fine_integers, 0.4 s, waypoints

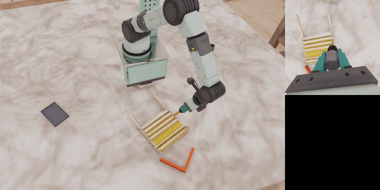R 410 97 185, -37 -14 -92, -37 93 0, 36. Camera 901 -280 1010, -59 19 -78, 30 95 0
40993,9688,18534,5129,-26871,1036,3595

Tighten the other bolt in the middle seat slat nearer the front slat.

40347,9566,20199,5318,-27817,751,20
